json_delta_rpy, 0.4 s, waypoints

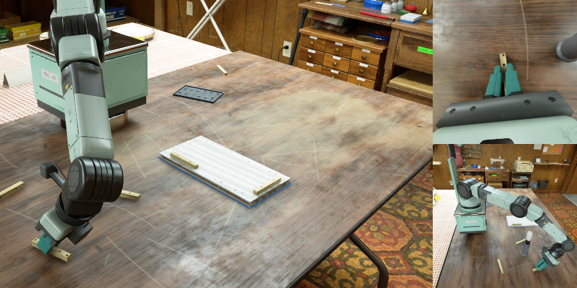R 419 -423 21, -56 -12 -82, -22 98 0, 11. Camera 1155 -823 655, -57 68 -46, 75 66 5

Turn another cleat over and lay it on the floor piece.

{"arm": {"position": {"x": 0.0, "y": -0.1, "z": 4.0}, "rotation": {"roll": 0.0, "pitch": -0.1, "yaw": 0.0}, "grip": 0.00}}
